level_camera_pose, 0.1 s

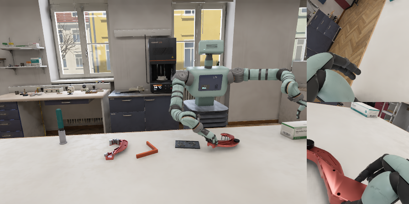R 327 469 962, 39 87 31, 63 0 -78, 23, tips 12 13 104, 12 61 105, 5 37 53. L 896 357 1025, 0 100 0, -88 0 48, 60, tips 13 -3 105, 17 -75 106, 3 -76 105. Base. Camera 515, -1 22 98, 100 3 0
R582617491539587531563500422023t500500500i500500500m500500500 L724589506500600500412500548060t500500500i500500500m500500500 B500500500

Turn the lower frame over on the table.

R581621489538587532563501422008t502525494i505476492 Lm500499500
